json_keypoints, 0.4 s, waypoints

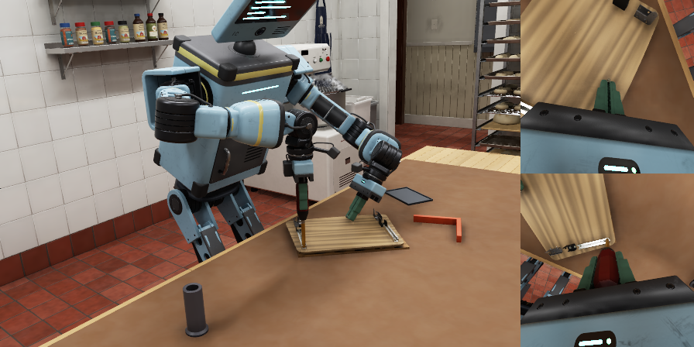R 446 -190 906, 0 1 -100, 69 -72 -1, 30. L 451 43 790, -29 -49 -82, -86 50 0, 2. Base. Camera 1174 -1158 1352, -64 71 -29, 75 65 -6
{"right": {"points": [446.0, -191.1, 1026.0, 428.2, -172.1, 906.2, 463.2, -208.5, 905.9]}, "left": {"points": [485.3, 101.9, 889.1, 441.4, 48.4, 790.5, 460.3, 37.4, 790.5]}, "base": [0.0, 0.0, 0.000]}

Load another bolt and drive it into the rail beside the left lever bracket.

{"right": {"points": [446.3, -191.5, 1021.2, 439.4, -182.6, 901.3, 453.5, -197.4, 901.2]}, "left": {"points": [486.2, 102.2, 883.5, 443.3, 48.5, 784.6, 460.6, 38.4, 784.6]}, "base": [0.0, 0.1, 0.000]}
